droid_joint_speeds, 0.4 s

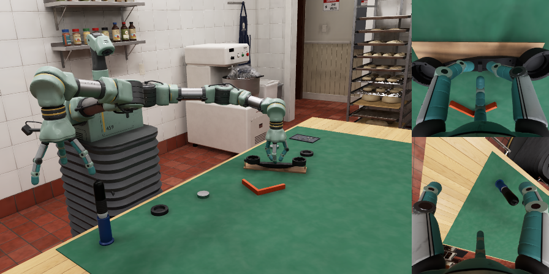R joints 104 -14 76 102 25 131 -49, 416 -421 301, 0 0 -100, 0 100 0, 142, tips 0 -82 147, 71 41 147, -71 41 147. L joints 84 55 -95 57 -117 95 24, 551 525 54, 0 0 -100, 63 78 0, 27, tips 0 22 147, 19 -11 146, -19 -11 146. Torso joints 303. Base. Camera 1329 -884 671, -62 73 -30, 77 63 -5

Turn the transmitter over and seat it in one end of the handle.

[0.00, 0.00, 0.00, 0.00, 0.00, 0.00, 0.00, 0.00, 0.000, 0.000, 0.000, 0.000, 0.000, 0.000, 0.000, 0.000, 0.000, 0.21, -0.01, -0.05, 0.08, -0.07, 0.21, -0.01, 0.81, 0.000, 0.000, 0.000, 0.000, 0.000, 0.000, 0.000, 0.000, 0.000, 0.000, 0.000, 0.000, 0.000]
